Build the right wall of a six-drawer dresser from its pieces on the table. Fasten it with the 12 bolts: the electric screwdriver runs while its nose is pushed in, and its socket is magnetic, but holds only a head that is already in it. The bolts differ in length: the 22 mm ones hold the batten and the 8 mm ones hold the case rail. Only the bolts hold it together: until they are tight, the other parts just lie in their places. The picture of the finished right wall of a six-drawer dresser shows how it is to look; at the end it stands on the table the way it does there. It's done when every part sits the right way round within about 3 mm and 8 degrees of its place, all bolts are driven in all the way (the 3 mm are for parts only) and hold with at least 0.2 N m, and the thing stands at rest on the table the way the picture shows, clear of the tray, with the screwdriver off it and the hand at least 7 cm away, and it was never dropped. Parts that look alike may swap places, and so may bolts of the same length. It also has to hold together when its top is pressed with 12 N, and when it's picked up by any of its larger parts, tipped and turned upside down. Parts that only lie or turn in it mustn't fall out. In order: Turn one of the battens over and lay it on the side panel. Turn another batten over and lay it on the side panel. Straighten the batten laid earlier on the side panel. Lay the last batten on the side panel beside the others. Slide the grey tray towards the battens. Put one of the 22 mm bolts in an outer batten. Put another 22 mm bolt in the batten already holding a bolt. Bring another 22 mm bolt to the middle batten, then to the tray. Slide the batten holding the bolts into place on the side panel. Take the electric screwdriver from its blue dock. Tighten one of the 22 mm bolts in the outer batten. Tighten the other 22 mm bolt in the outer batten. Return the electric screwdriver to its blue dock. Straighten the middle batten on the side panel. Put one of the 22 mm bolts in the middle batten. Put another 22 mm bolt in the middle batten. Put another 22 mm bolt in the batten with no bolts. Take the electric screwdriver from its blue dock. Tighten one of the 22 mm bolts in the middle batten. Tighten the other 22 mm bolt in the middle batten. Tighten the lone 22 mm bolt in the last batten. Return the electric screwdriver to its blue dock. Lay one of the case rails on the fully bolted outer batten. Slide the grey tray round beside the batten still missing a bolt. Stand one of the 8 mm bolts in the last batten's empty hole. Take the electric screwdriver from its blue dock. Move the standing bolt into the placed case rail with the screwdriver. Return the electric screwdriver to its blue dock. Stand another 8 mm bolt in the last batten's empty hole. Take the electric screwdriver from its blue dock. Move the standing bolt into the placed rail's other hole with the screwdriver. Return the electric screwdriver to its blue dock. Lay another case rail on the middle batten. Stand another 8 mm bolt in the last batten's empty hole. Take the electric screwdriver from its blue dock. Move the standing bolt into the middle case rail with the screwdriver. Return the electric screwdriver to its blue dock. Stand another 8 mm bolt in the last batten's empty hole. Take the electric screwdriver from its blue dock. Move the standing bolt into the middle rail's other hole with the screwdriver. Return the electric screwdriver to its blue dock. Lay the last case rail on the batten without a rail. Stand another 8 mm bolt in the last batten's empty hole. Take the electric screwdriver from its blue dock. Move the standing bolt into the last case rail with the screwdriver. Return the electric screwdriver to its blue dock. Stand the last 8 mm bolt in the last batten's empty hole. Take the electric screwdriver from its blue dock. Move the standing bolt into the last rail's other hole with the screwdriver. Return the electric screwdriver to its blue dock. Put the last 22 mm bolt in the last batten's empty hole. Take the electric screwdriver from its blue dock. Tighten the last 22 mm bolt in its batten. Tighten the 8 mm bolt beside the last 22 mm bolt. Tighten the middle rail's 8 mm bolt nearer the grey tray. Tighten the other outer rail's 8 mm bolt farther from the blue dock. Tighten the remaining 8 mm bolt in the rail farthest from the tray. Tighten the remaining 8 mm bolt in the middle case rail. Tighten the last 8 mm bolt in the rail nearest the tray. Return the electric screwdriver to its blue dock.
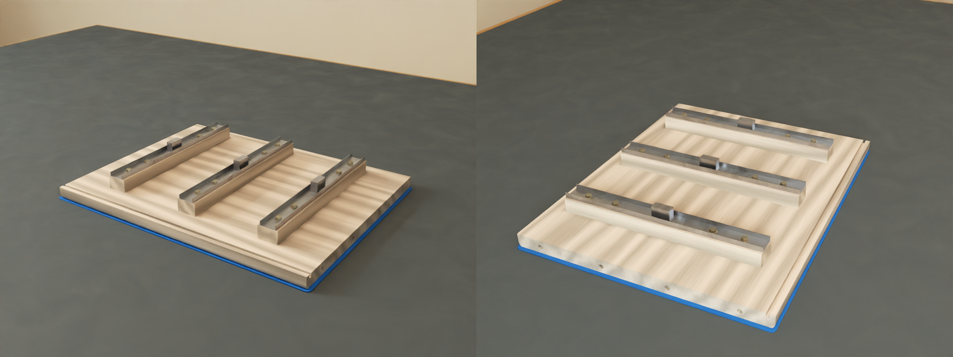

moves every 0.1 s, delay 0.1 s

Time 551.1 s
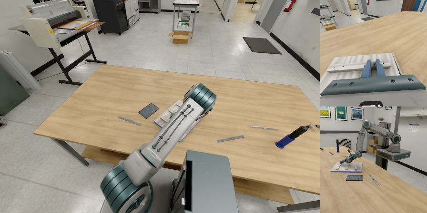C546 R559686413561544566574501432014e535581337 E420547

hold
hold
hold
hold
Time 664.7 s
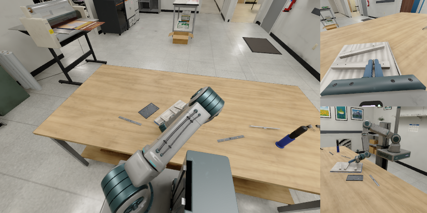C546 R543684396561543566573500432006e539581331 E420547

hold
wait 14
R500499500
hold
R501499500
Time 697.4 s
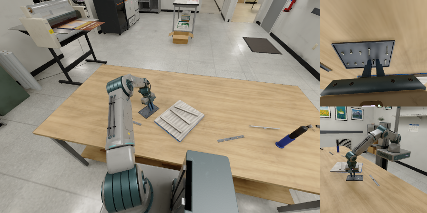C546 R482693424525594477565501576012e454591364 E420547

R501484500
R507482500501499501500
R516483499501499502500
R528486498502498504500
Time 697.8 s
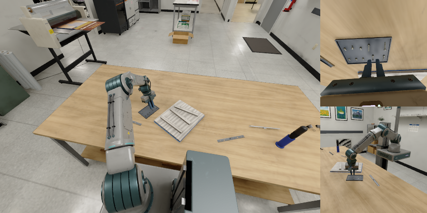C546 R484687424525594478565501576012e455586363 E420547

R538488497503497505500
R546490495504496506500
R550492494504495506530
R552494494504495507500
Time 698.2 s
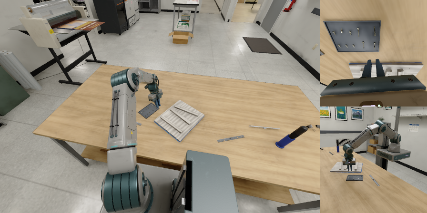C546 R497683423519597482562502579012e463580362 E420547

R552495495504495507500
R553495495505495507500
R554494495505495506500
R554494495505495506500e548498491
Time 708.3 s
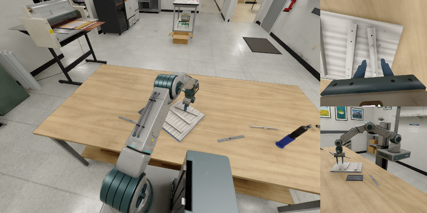C546 R549685419499600500549500587042e506582356 E420547

R501513500500501500500
R500510500
R500506500
R500503500
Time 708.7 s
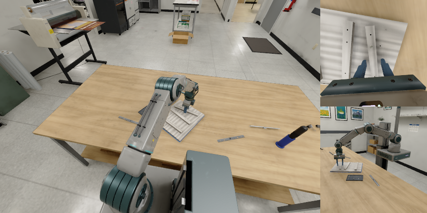C546 R549690419499600500550501587042e507586357 E420547

hold
hold
hold
R500500500
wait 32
R500500500500500500497
R500500500500500500496
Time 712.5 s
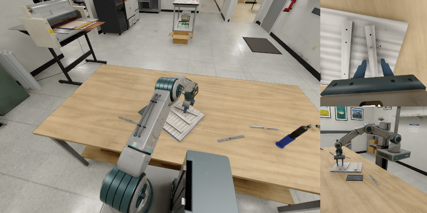C546 R549690419499600500550501587042e507586357 E420547

R500500500500500500508
R500500500500500500497
hold
R500500499500500500497
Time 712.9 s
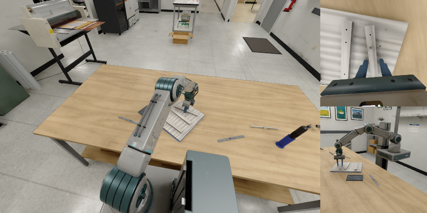C546 R549691420499600500550501587035e507586357 E420547

hold
R500500500500500500497
hold
R500500500500500500497
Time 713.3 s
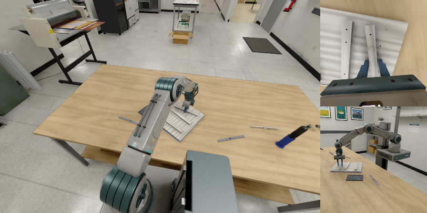C546 R550691419499600500550501587029e507586357 E420547

hold
R500499500500500500497
hold
R500500500500500500497
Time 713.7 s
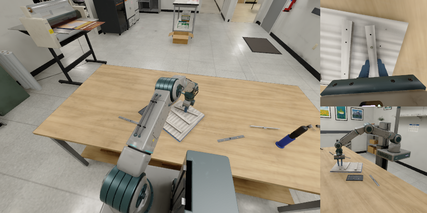C546 R550690419499600500550501587023e507586357 E420547

hold
hold
hold
hold
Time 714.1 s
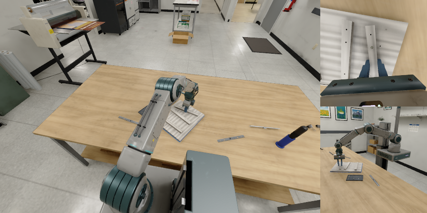C546 R550690420499600500550501587021e507586357 E420547

hold
hold
hold
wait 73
R500500500500500500490
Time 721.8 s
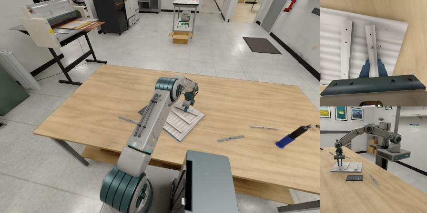C546 R550690419499600500550501587021e507586357 E420547

R499500500500500500490
R499499499500500500490
R500499500
R500498501500501500500
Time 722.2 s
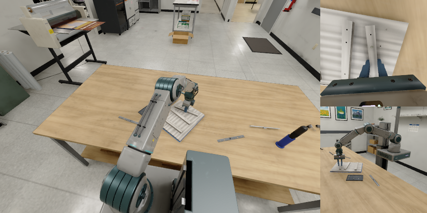C546 R549690419499600500550501587020e507586357 E420547

R501498501500503500500
R501498502500505500500
R502499502500506500500
R501499502500507500500
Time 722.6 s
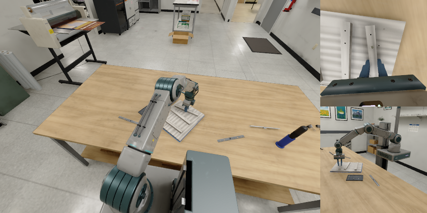C546 R550690420499600500555501583020e507587357 E420547

R501499502500507500500
R502499502500507500500
R503500502500507500500
R503500503500507500500
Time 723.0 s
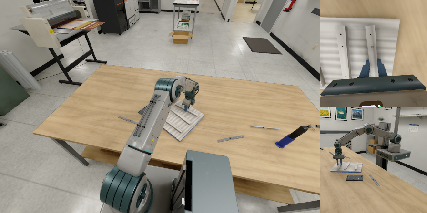C546 R551690421499600500563501577020e507588358 E420547

R502499503500506500500
R501499501500505500500
R501499501501503500500
hold
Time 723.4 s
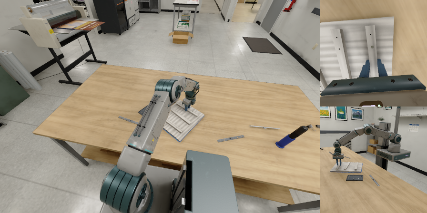C546 R551689422499600500569501573020e507589358 E420547

R500500500500501500500
hold
hold
hold
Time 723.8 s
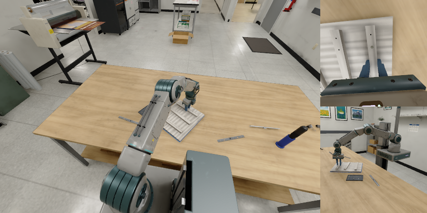C546 R551690422499600500569501572020e507589358 E420547

hold
hold
hold
hold
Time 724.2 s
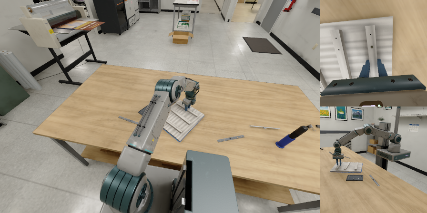C546 R551690422499600500569501572020e507589358 E420547

hold
hold
hold
hold
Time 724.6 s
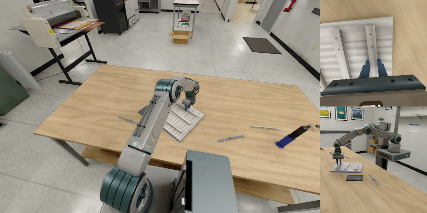C546 R551690422499600500569501572020e507589358 E420547

hold
hold
hold
hold
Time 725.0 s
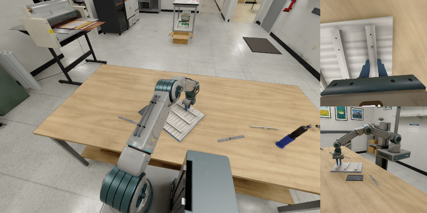C546 R551690422499600500569501572020e507589358 E420547

hold
hold
hold
hold
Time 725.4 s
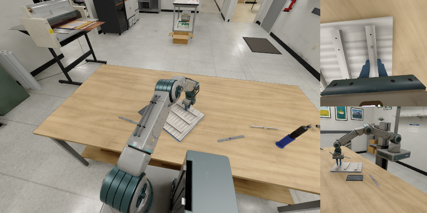C546 R551690422499600500569501572020e507589358 E420547

hold
hold
hold
hold
